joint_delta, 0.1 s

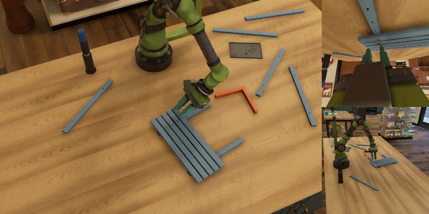R joints -1 31 19 116 -75 78 -64, 353 -30 65, -3 -65 -76, 99 8 -11, 26. Camera 1026 -385 1171, -53 22 -82, 38 92 -1

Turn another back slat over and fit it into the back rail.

R583483502481564511482512
